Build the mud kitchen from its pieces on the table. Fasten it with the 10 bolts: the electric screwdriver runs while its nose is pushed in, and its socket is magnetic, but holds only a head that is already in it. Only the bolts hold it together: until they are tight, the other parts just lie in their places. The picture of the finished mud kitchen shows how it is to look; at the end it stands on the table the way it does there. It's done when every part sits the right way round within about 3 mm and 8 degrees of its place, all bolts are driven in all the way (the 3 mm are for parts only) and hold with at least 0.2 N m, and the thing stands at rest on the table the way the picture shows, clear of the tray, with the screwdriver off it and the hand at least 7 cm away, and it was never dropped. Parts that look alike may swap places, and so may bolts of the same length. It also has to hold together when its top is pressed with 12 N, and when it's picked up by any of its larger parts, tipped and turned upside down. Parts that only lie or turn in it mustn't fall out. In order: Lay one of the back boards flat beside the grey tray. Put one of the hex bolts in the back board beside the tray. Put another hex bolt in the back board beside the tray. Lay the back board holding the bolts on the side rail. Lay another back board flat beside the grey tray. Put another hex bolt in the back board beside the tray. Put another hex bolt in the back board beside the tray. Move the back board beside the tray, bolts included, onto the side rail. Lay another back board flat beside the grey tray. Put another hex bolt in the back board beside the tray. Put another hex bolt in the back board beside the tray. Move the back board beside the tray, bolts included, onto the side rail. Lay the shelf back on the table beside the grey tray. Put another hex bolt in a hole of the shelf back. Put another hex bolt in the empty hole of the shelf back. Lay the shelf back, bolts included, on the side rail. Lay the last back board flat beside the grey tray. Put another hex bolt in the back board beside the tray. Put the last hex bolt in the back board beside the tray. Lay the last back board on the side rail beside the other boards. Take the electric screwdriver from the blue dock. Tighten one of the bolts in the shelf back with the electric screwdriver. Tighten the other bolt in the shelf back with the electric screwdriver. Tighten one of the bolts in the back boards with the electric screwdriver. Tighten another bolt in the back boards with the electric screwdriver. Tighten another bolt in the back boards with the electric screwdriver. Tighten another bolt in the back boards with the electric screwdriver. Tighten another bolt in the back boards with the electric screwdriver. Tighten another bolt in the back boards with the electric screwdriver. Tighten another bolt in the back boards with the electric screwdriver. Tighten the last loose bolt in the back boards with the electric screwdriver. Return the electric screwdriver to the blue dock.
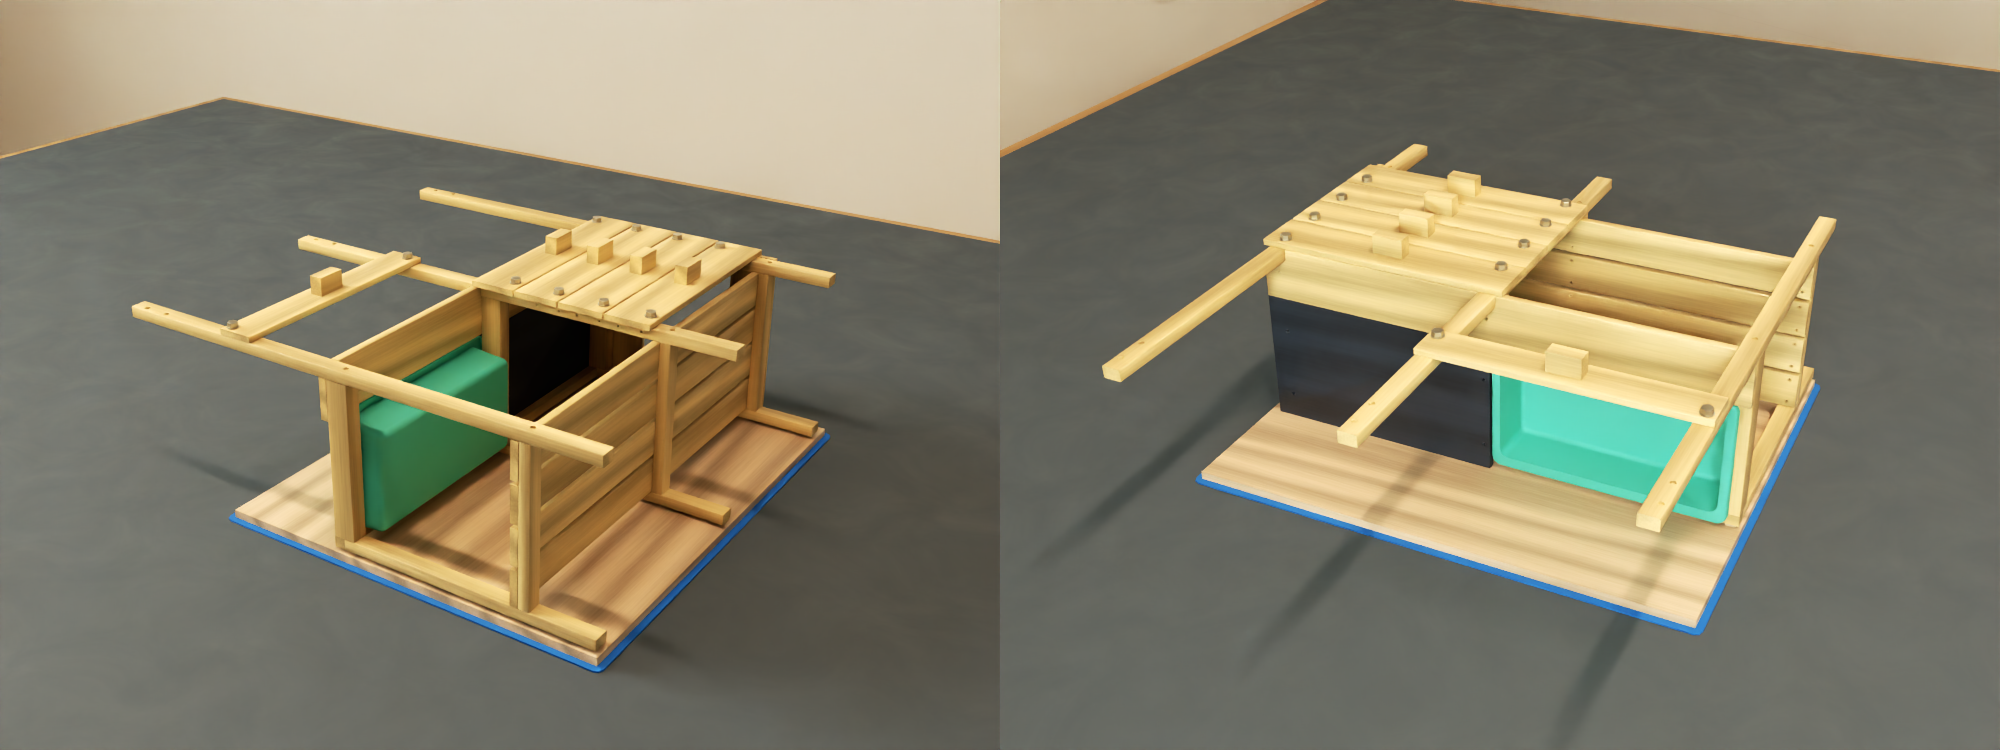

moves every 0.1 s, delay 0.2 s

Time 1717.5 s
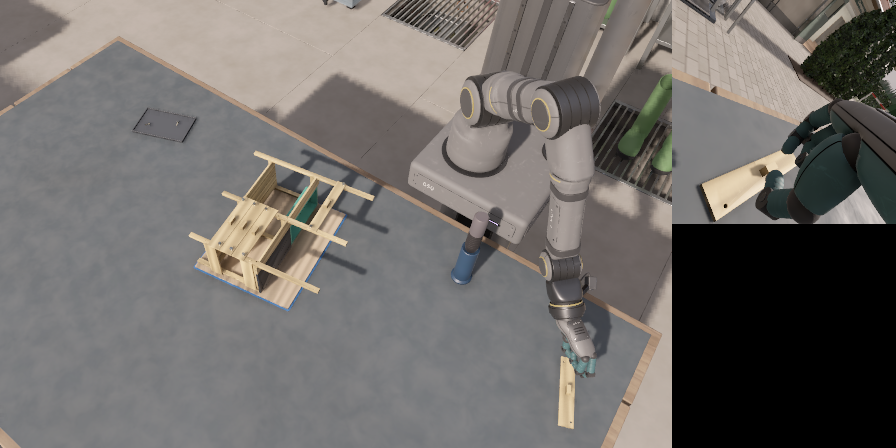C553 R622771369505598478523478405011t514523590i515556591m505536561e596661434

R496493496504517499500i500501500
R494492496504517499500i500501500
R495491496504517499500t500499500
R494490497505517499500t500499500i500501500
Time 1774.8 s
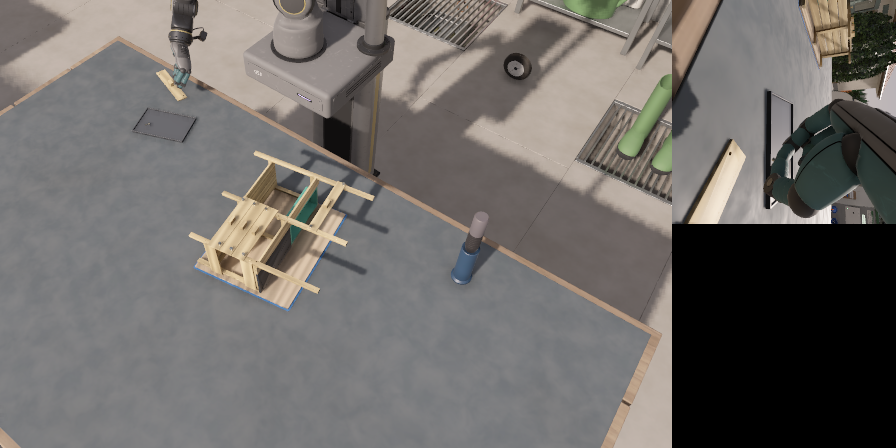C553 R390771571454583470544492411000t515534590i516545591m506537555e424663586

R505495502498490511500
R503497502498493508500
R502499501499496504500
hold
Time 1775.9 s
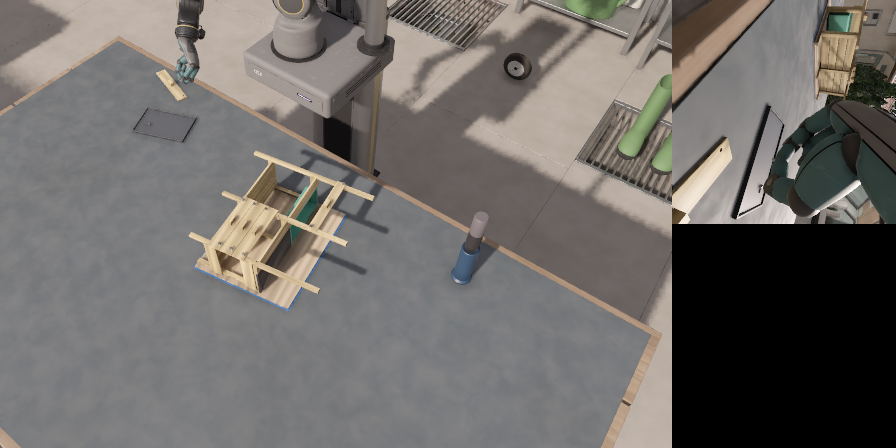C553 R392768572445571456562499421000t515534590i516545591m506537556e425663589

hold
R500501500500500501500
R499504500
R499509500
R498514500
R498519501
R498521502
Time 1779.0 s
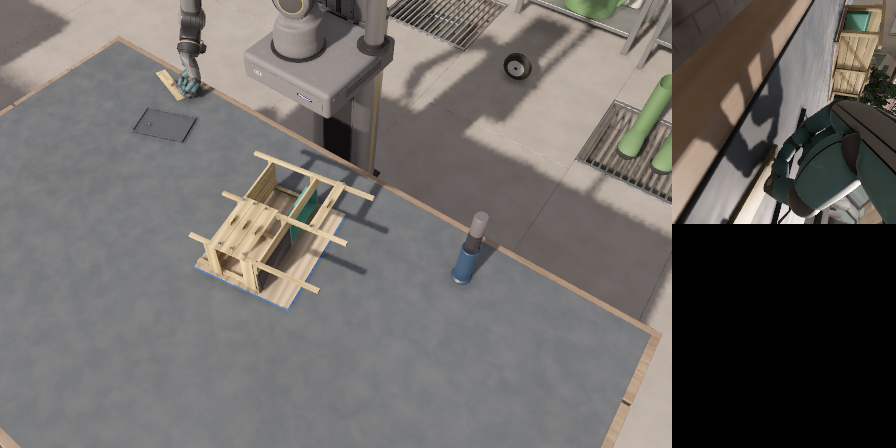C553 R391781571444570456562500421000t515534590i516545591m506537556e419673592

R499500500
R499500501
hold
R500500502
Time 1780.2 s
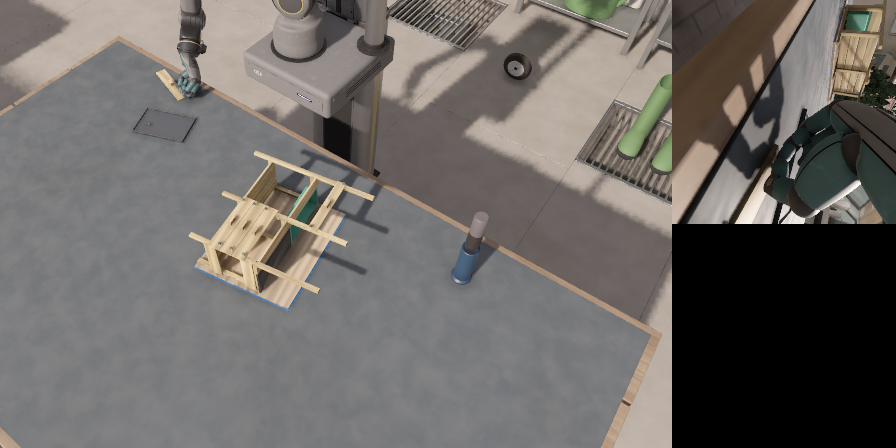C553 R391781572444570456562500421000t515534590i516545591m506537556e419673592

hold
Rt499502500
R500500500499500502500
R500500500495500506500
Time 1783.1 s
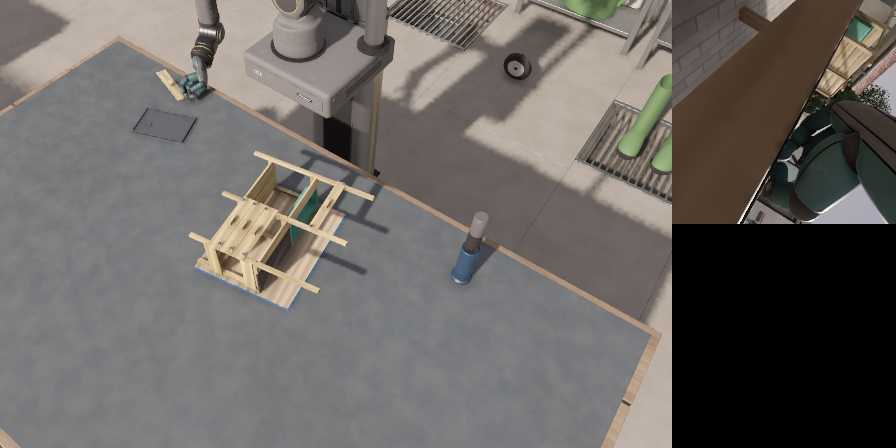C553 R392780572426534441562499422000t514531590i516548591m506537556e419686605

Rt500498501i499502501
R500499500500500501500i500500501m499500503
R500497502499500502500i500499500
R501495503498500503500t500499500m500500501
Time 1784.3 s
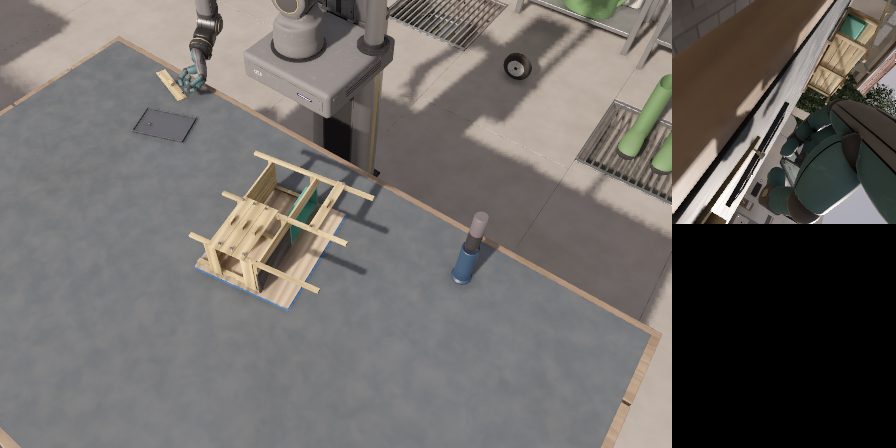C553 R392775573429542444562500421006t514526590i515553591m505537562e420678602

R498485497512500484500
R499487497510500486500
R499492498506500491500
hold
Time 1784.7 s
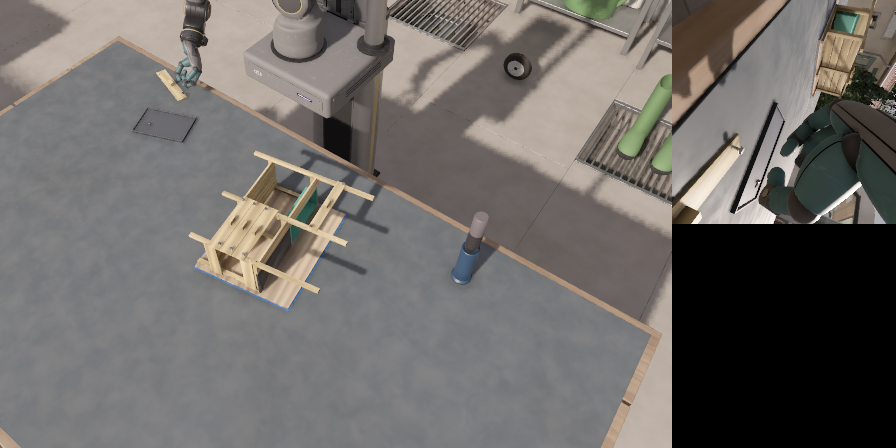C553 R392770572439564452562500421006t514526590i515553591m505537562e423666593

hold
hold
hold
hold
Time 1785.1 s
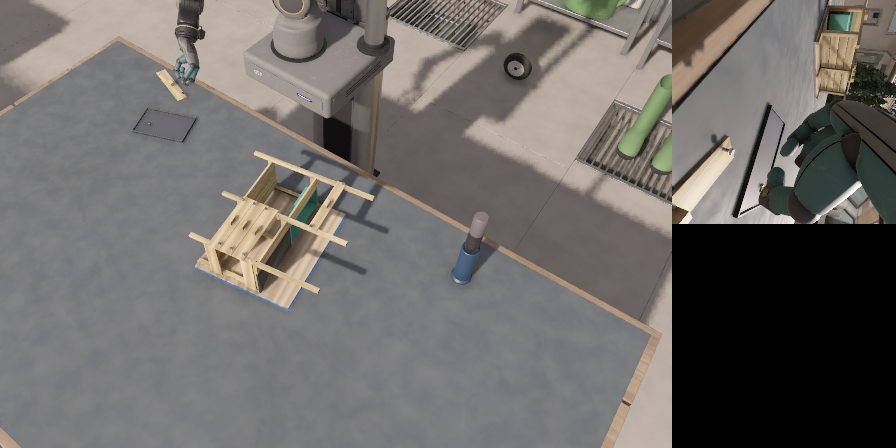C553 R392769572445571456562499421006t514526590i515553591m505537562e425663589

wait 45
R500497499t500501500i500499500
R500491499t501503499i501497499m500500499
R499484499t501506498i501495498m500500497
R499480499t501507497i501494497
R499482499t500498501i500501501m500500502
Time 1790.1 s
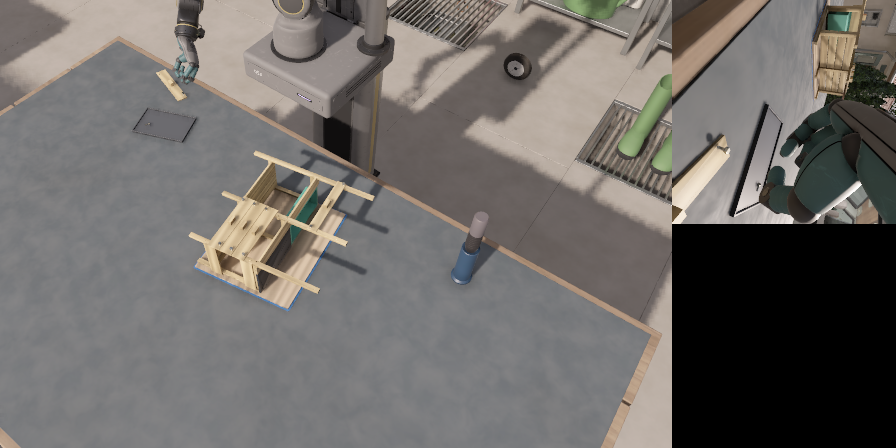C553 R392767572445571456562499421004t515528590i515551591m505537562e425662589

R500489500i499503502m500500502
hold
Rt500498501m500500501
hold
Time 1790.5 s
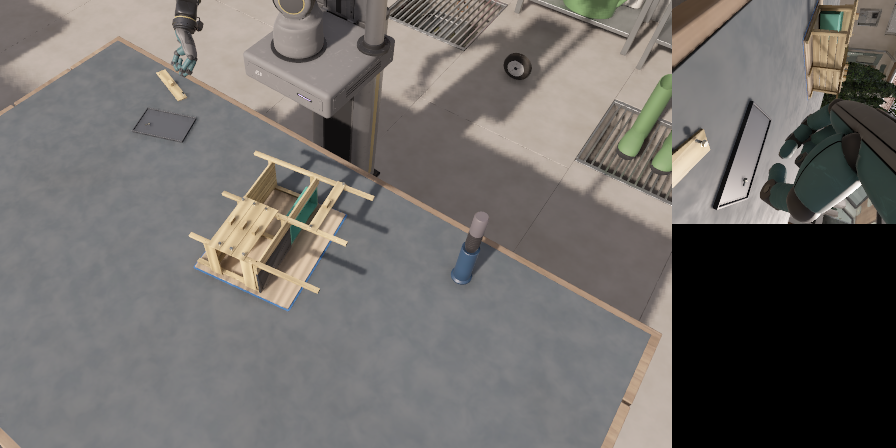C553 R392761571445571456562499421002t515529590i515550591m505536562e428658588

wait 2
R499501499501501499500e502499502
R498503498502503496500
R496506497504506493500
R494509496506510489500
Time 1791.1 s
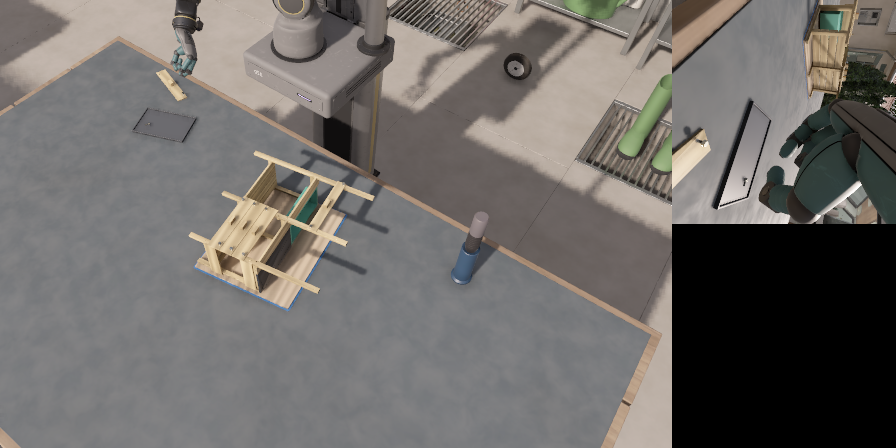C553 R392761572445571457561499421005t515527591i515552592m505536562e429658588

R493511494508514486500
R492512493509518483500
R491514492510523480500e499498487
R489515492511528479500
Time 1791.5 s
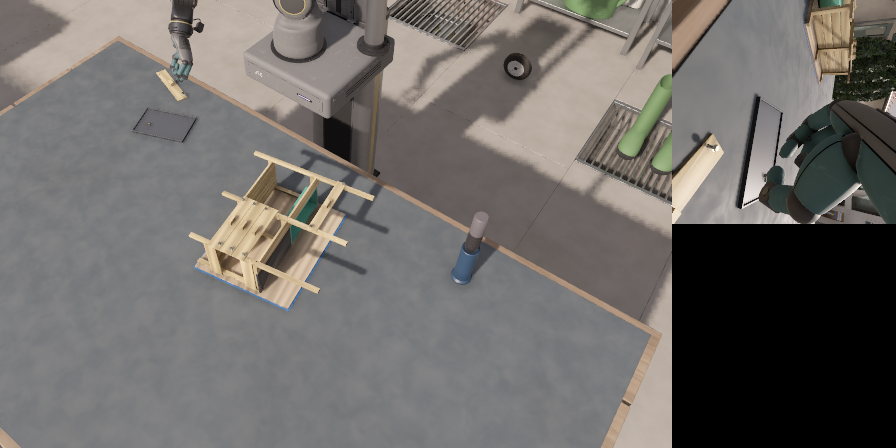C553 R390765570451582470550498413005t515527591i515552592m505536562e428658585

R489514490512532478500
R489513489512536479500
R489511487511541480500e502497479
R489509485510546482500
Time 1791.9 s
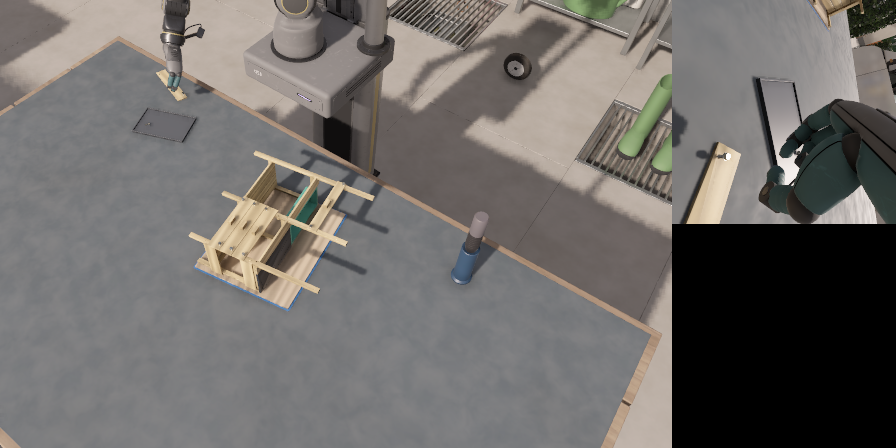C553 R387771569467594494522501402005t515527591i515552592m505536562e428657580

R490507483509549484500
R490504481508552487500
R490502480506554490500
R491500480504555494500e508497478
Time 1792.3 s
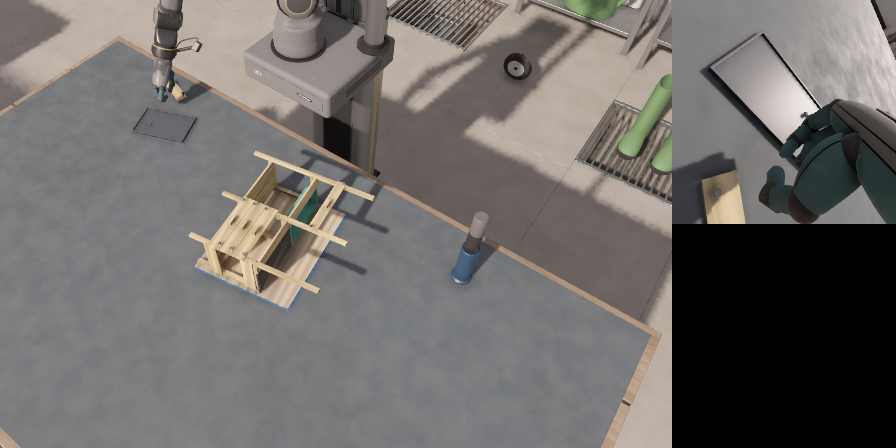C553 R384775564498598520462518409005t515527591i515552592m505536562e429656571

R492498480502555498500
R492496480501554502500
R493494481500552505500e511498479
R494492482499549508500e512498479
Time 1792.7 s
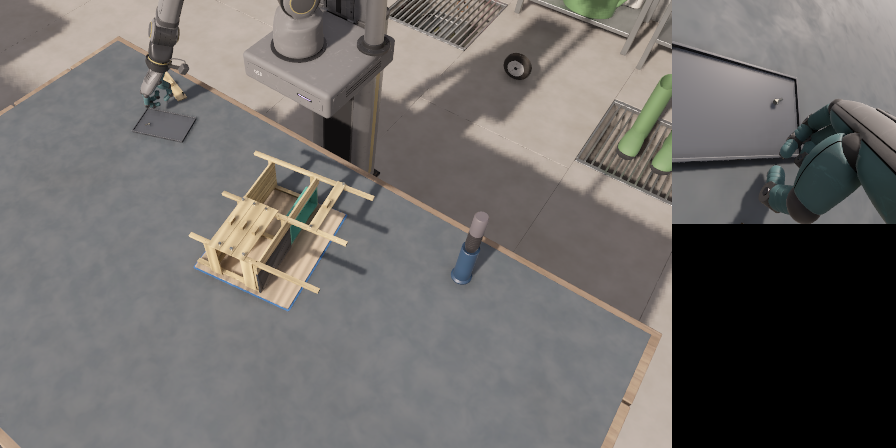C553 R382775557520596518414526456005t515527591i515552592m505536562e432655562

R495490484498546510500
R495489486497542512500
R497489488496537512500
R499490490496532512500e509499487
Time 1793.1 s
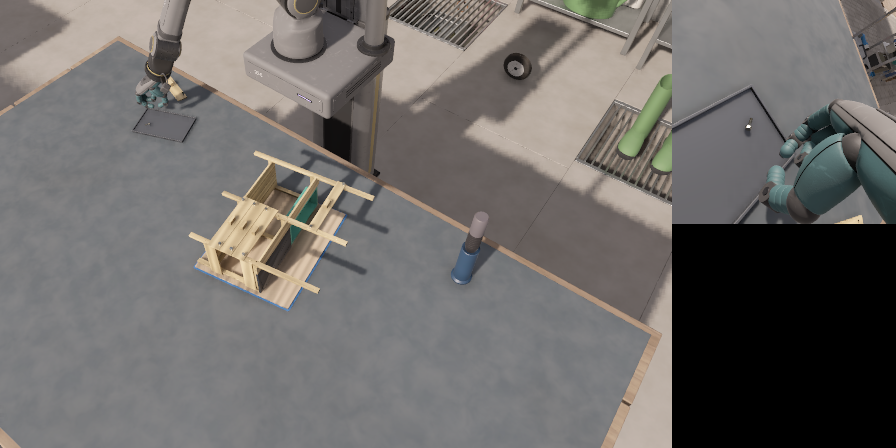C553 R381773550518598504402517514005t515527591i515552592m505536562e436655555

R500491493497527512500
R500492495497523510500
R500493496498517508500
R500495497498512506500
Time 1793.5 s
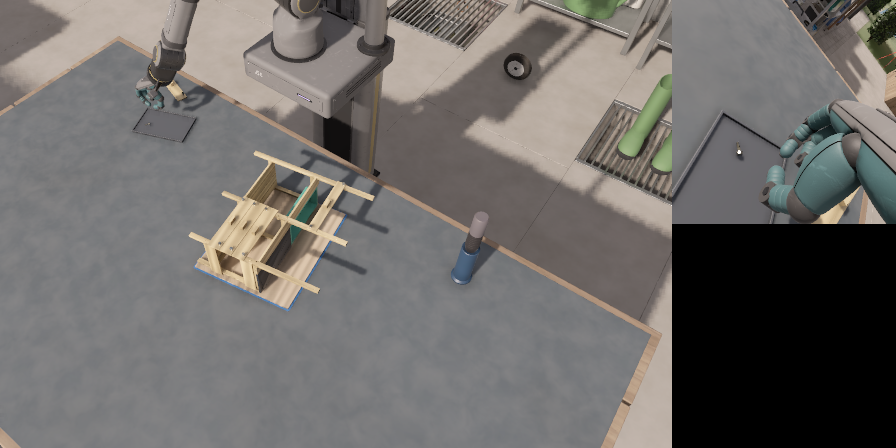C553 R381770546504600495412506548005t515527591i515552592m505536562e440654550

R500497498
R500499499500503502500
hold
hold
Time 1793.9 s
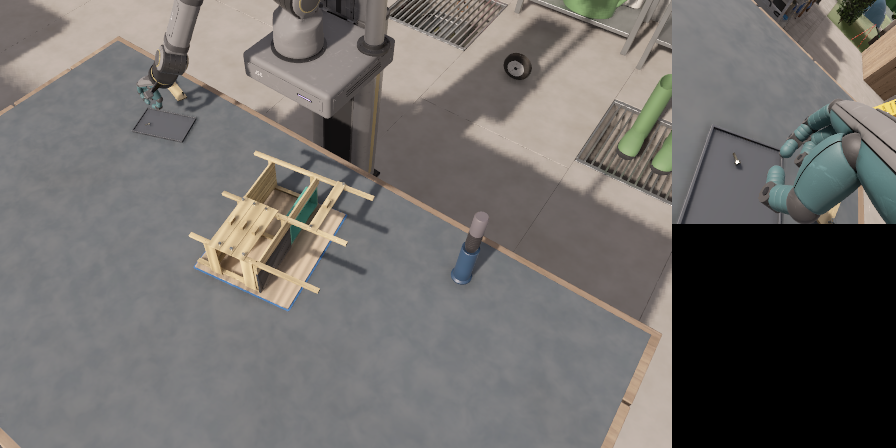C553 R380768545495600492422501562005t515527591i515552592m505536562e442654548

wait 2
R500502500
R500507500
R499514500
R498521499
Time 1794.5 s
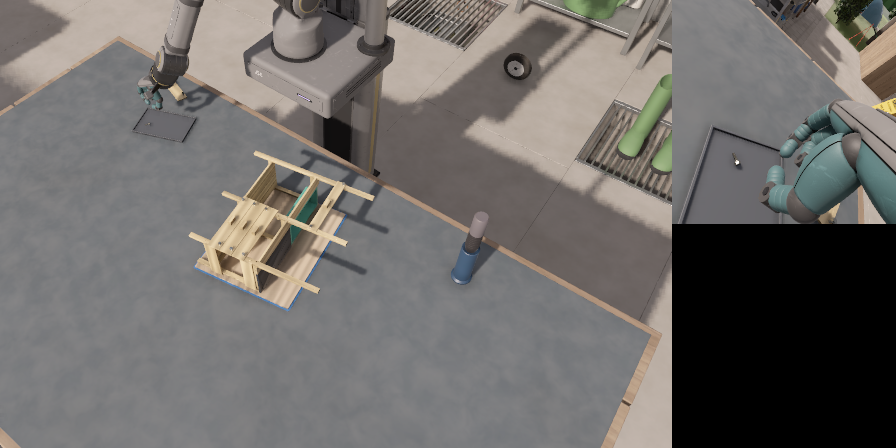C553 R381768545494600493422500563005t515527591i515552592m505536562e442654548

R496523498e487517491
R494520497
R492515497
R493510497
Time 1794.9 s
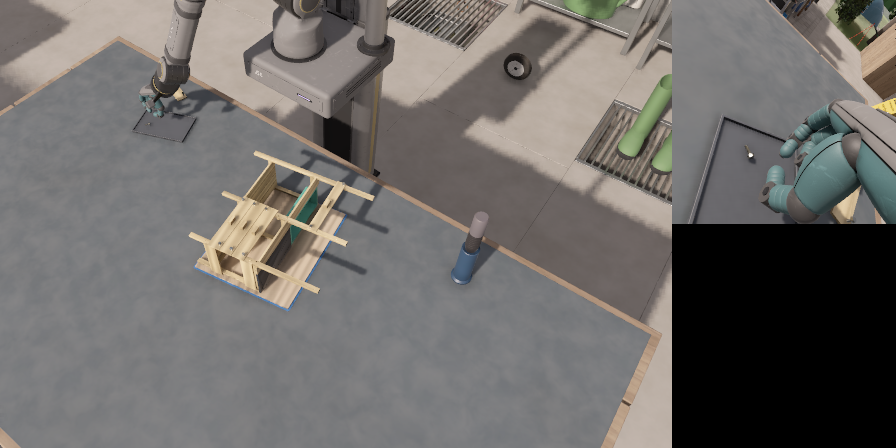C553 R380775544494600493422500563005t515527591i515552592m505536562e439659544

R495506498
hold
hold
hold
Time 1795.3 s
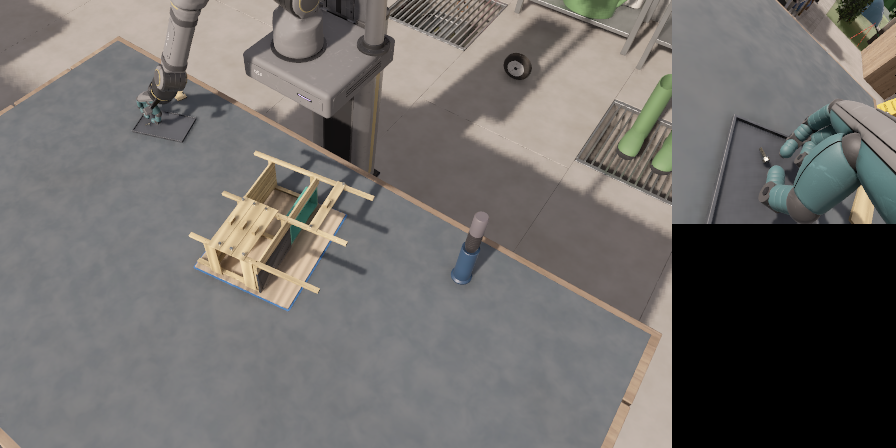C553 R377779543494600493422500563005t515527591i515552592m505536562e436663543

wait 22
R499500500
R497501499
R494503498
R492506497
R492507497
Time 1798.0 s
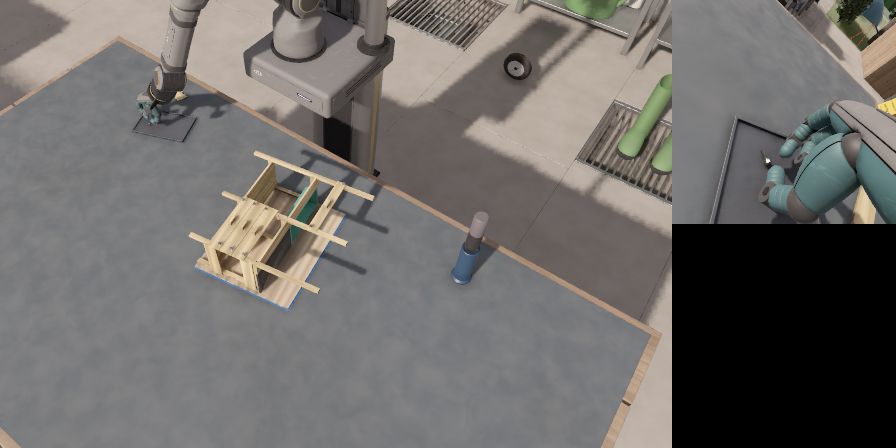C553 R377779543494600493422500563005t515527591i515552592m505536562e435664543

R495507498
R498506499
R500504500
R500502501
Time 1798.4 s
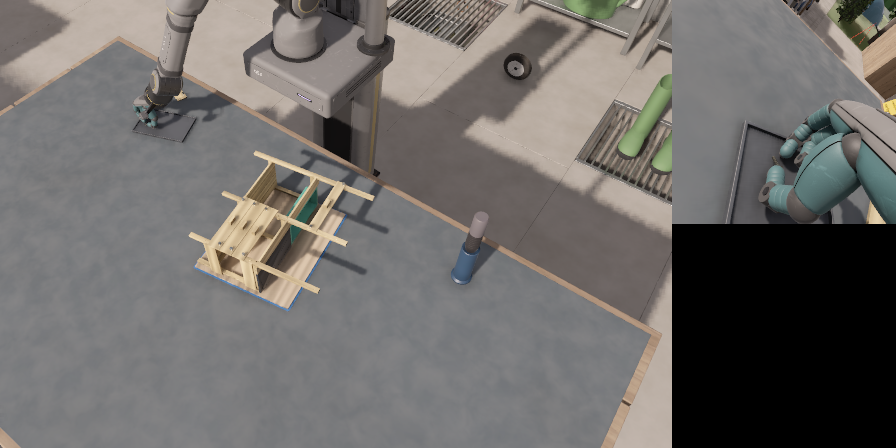C553 R375782542494600493422500563005t515527591i515552592m505536562e434666542

R500501501
R500502501
hold
hold
hold
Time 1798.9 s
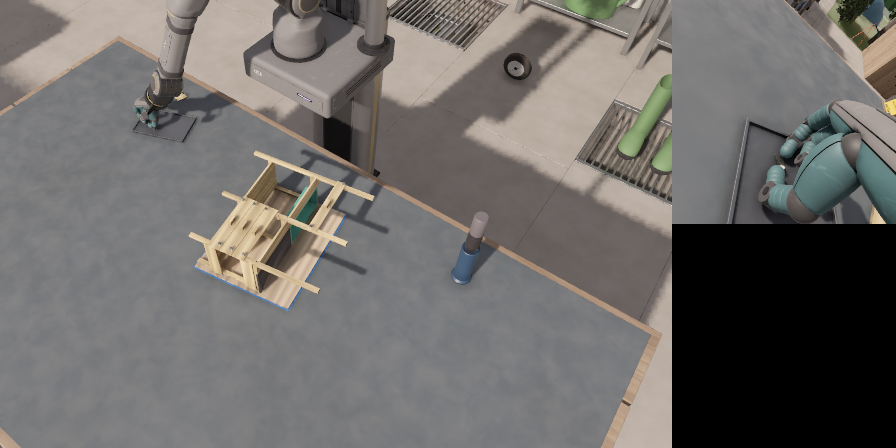C553 R375783542494600493422500563004t515527590i515551591m505536562e433667541

Rt499500500
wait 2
Rt500503499i500498499m500500499
Rt501505498i501496498m500500498
Rt501506498i501495498m500500497
Rm500500497
Rt500503499i500497499m500500497
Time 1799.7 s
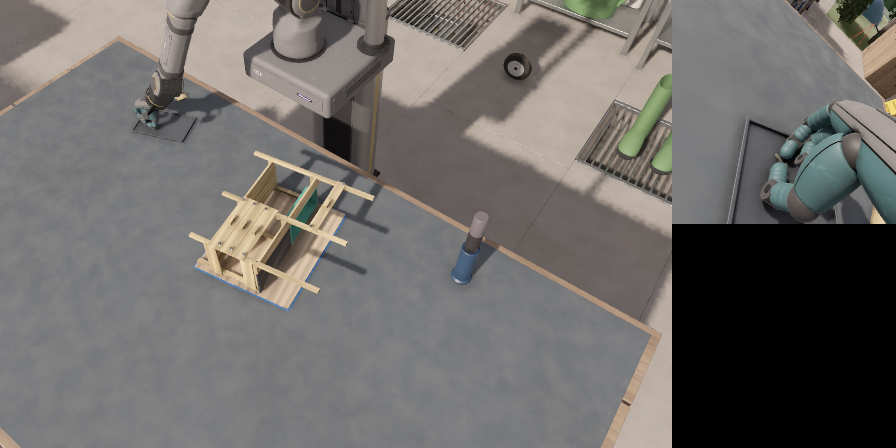C553 R375783542494600493422500563000t515530589i516549590m505536561e433667541

Rt500502500m500500497
Rt500500501i500499501
Rt500502500i500498500m500500497
hold
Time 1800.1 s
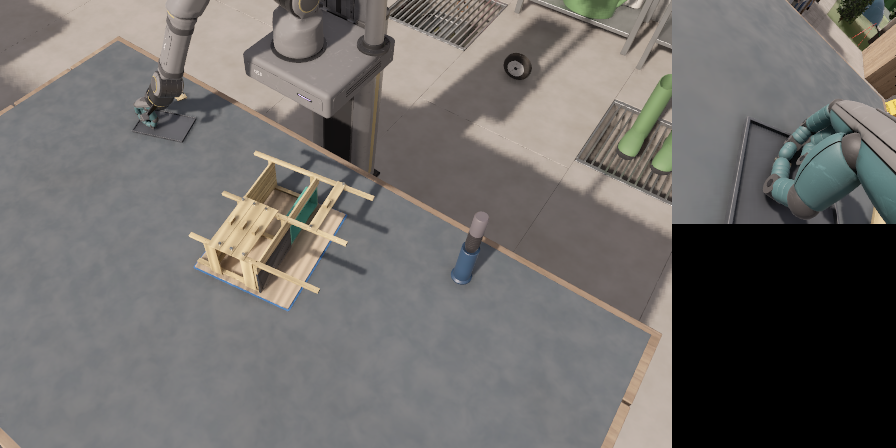C553 R375783542494600493422500563000t515534588i516546589m505536557e433668541

Rt500502500i500498500
Rm500501499
Rm500501500
hold
Rm500500501
Rm500500501
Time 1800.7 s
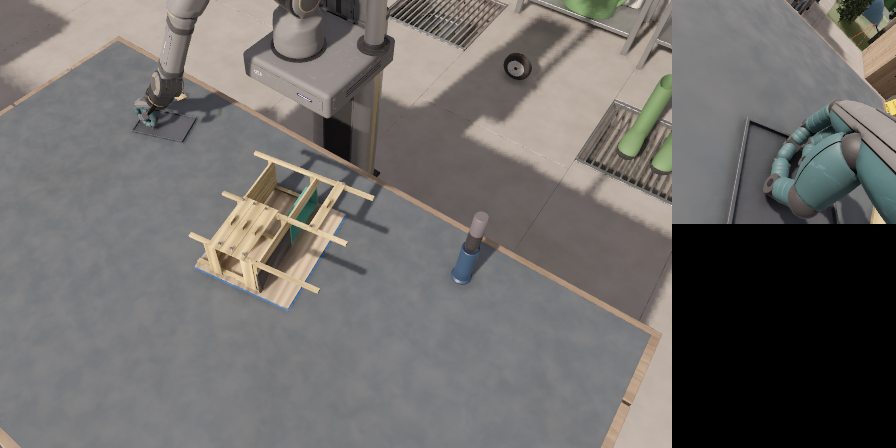C553 R375783542494600493422500563000t515534589i516545590m505537554e433667541

R499498499
R499495499
R499492499
R500491500t500502499m500500499
R500493500
hold
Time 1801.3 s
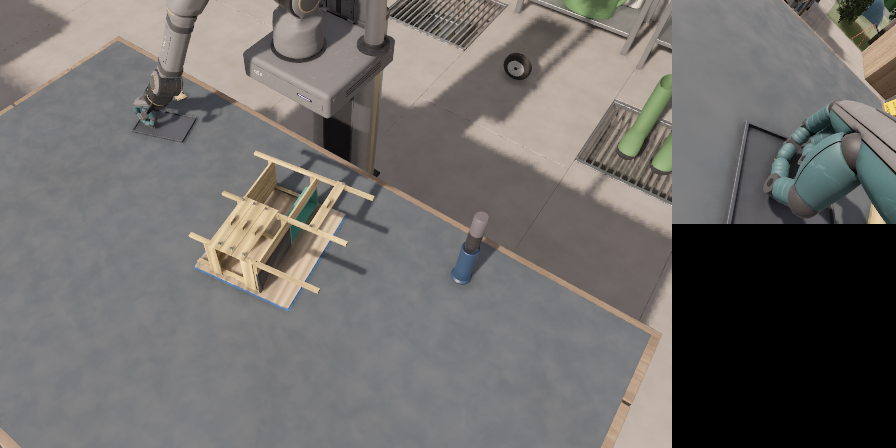C553 R374782542494600493422500563000t515534589i516545591m505537555e434666542

hold
hold
hold
Rm500500501
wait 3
Rt500501500
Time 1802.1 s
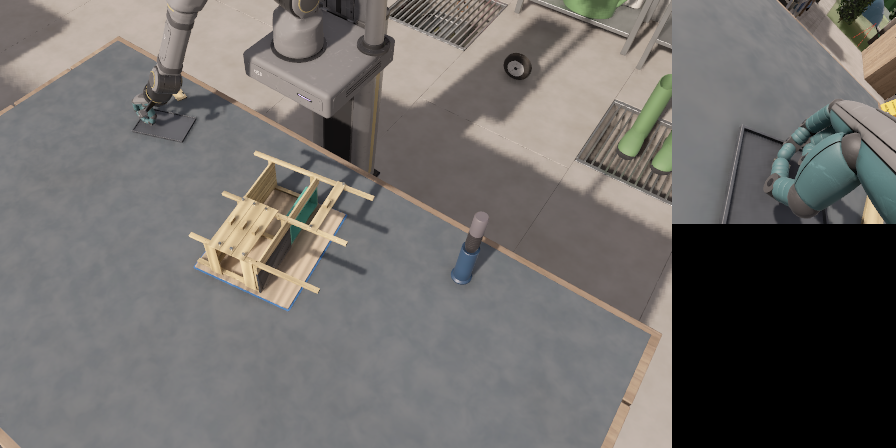C553 R375780542494600493422500563000t515534589i516545591m505537555e434665543

R500499500500499499500
R499499502499497498500
R497498505497494497500
R495497509495490495500t500502499
R493495513493486494500
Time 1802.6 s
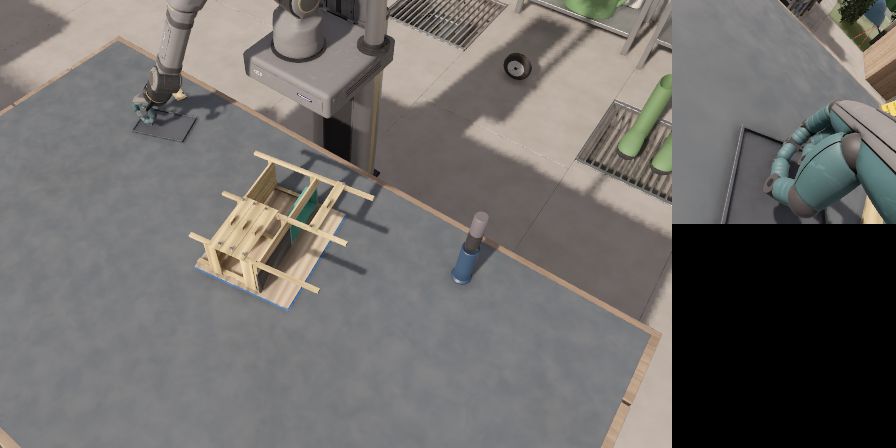C553 R375780542495600493421501562000t515534590i516545591m505537555e434665543

R493495515492483492500
R493495516492483492500e492492526
R494496515493483492500e489494533
R495498514493484492500e484495552
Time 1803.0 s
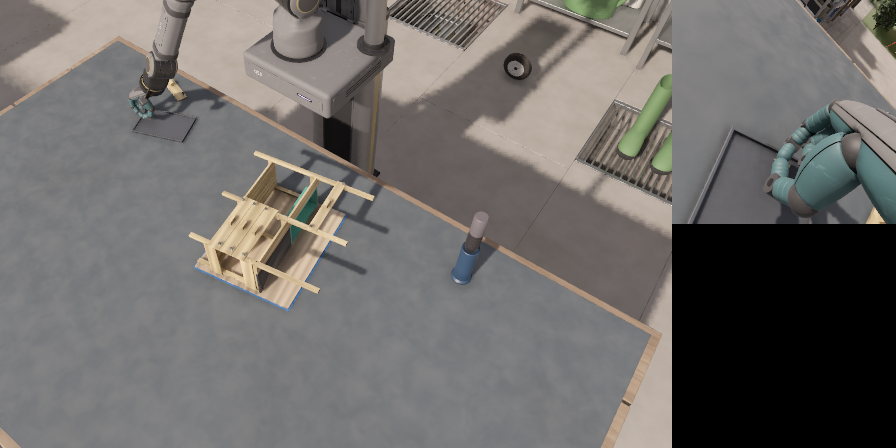C553 R373779546504599485413511548000t515534589i516545591m505537555e433662548

R494499514494483492500
R492499515495482492500
R491497516495481493500
R491497515495481493500
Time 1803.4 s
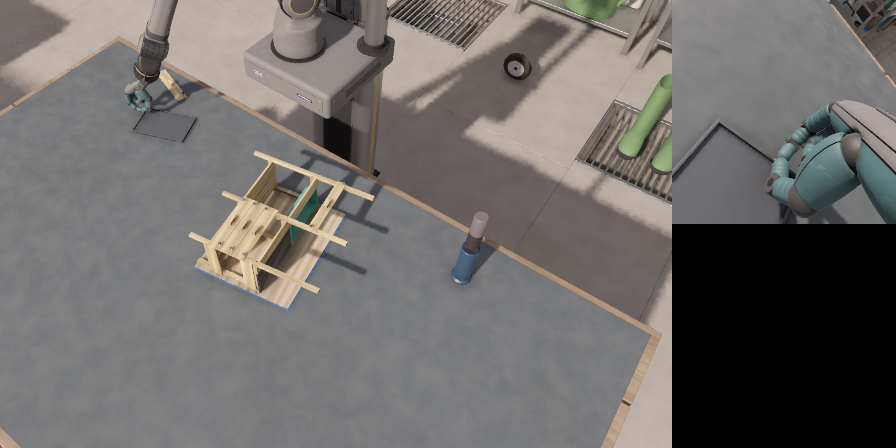C553 R371778551519596480407524527000t515534589i516545591m505537555e427660565

R492497515496481493500
R493498515497480493500
R493499516497480494500
R493499517498480495500
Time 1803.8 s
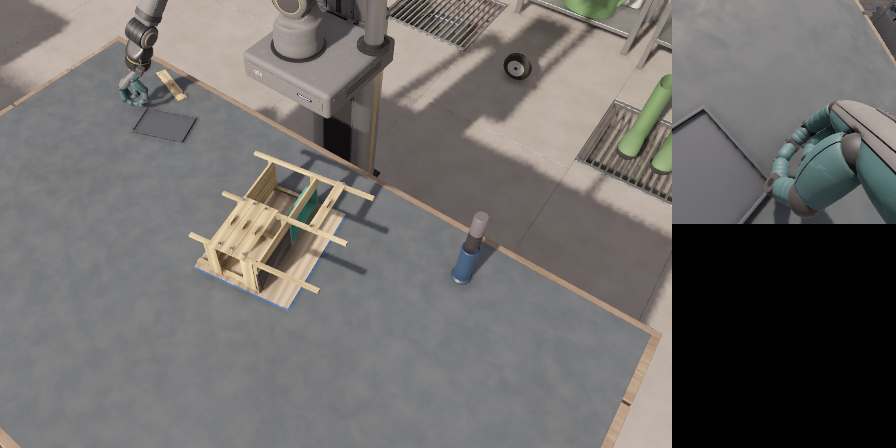C553 R368777557532593481406533503000t515534589i516545591m505537555e423668594

R493500517498480497500
R494499517499480499500
R495500517499479501500
R496500517500479502500e505520517
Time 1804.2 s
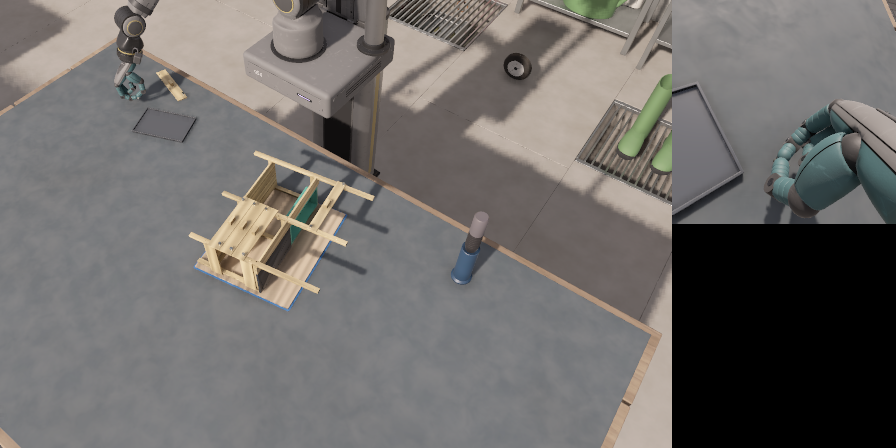C553 R365776563541590487409538482000t515534589i516545591m505537555e423678608

R497502517500480503500
R497502518499480504500
R498502518498481506500
R498501517498481508500
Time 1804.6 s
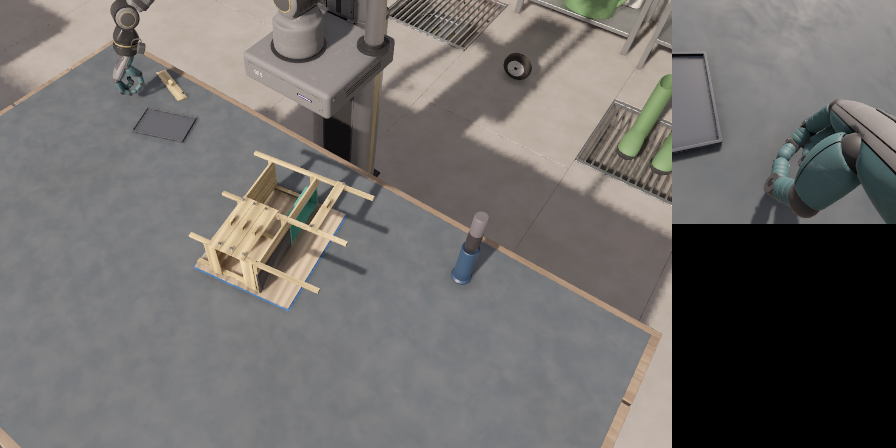C553 R363777570541591499418536456000t515534589i516545591m505537555e425686614

R498501517497482509500
R499502518496482509500
R500502518495483509500
R501502517494483509500
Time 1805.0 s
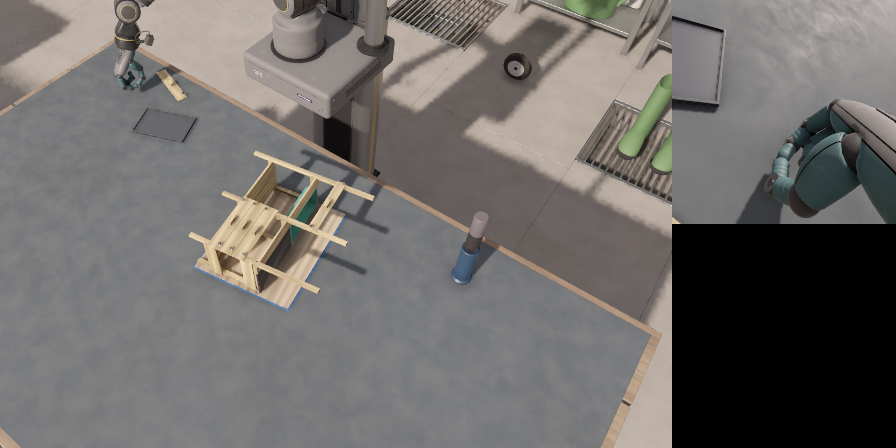C553 R361777577532595505428528436000t515534589i516545591m505537555e428691620

R501503517494483509500
R500504518493483509500
R500504517492485509500t500501500
R500505515492486508500
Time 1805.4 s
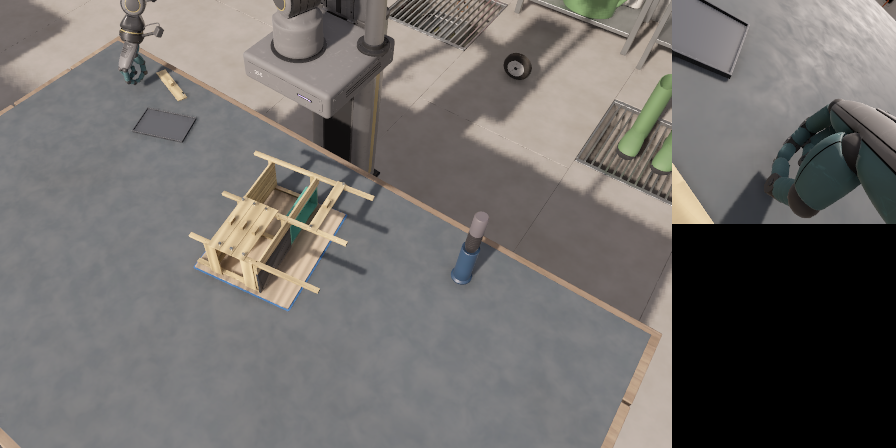C553 R361778584520598504441515420000t515534589i516545591m505537555e433698626

R500507511494489507500
R500508507497493504500
R500508503499496502500
R500507501
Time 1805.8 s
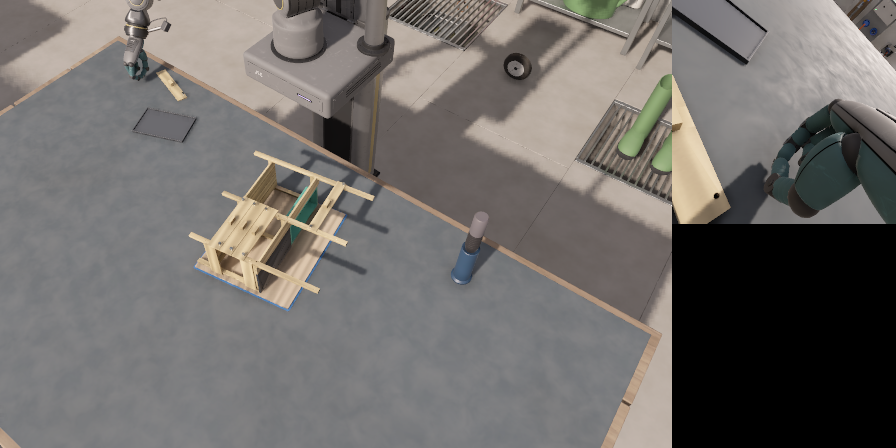C553 R360780589510599497456501410000t515534590i516545591m505537555e437706629

R499505499
R499503499
hold
hold
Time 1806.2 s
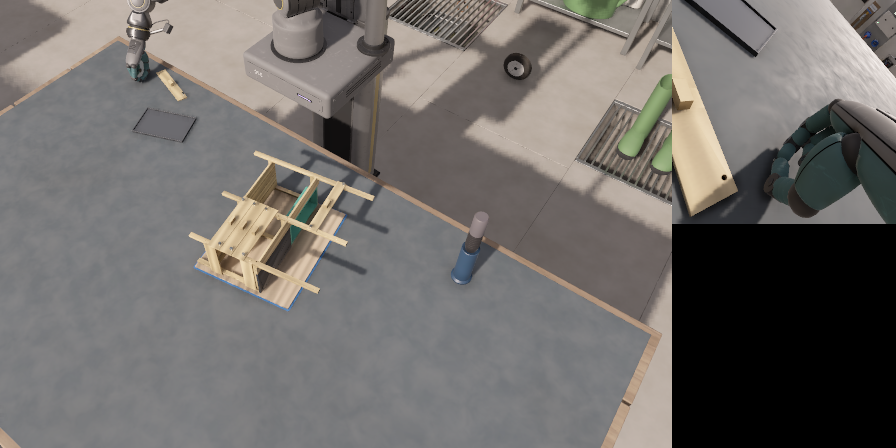C553 R360783590508600496459499409000t515534590i516545591m505537555e437709629

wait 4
Ri500499500
Rt500499500i500501500
hold
R500500499t500498500i500502500
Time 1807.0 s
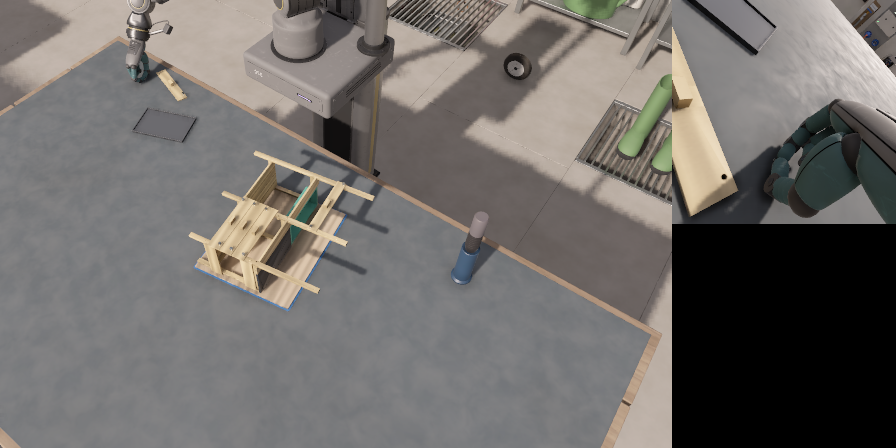C553 R360783590508600496459500409000t515534590i516545591m505537555e436709629

Rt500496500i500503500m500499502
Rt500496501m500500505
Ri500502501m500500505
Rm500500504
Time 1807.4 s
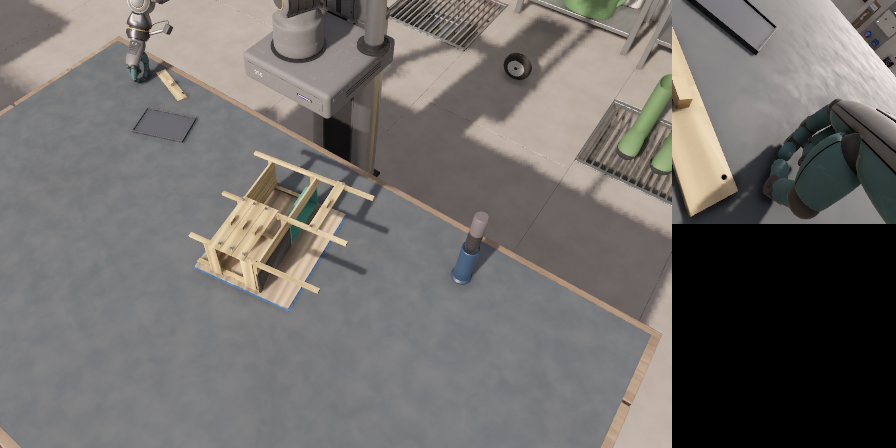C553 R360783590508600496459500409000t515532590i516547591m505537556e437709629

R498500500i499501501m500500503
R497500501
R496500501
R498500500
